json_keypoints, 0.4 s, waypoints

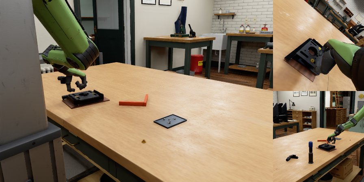R 402 -538 66, -1 -3 -100, -8 -100 3, 12, tips 18 27 107, 18 66 108, 6 44 74, -10 40 66. Base. Camera -529 59 389, 64 -71 -29, -74 -67 -1
{"arm": {"points": [403.4, -534.6, 186.0, 403.3, -522.3, 65.5, 400.7, -554.6, 66.6], "thumb": [17.7, 27.4, 106.6], "index": [17.6, 66.0, 108.1], "middle": [5.7, 43.6, 74.2], "ring": [-9.8, 40.5, 66.2]}, "base": [0.0, 0.0, 0.000]}

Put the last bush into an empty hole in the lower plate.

{"arm": {"points": [388.9, -546.1, 180.4, 386.3, -537.3, 59.7, 382.2, -569.1, 61.7], "thumb": [17.7, 28.1, 106.8], "index": [17.5, 66.1, 108.0], "ring": [-9.8, 40.5, 66.4]}, "base": [-30.2, 0.9, -0.069]}
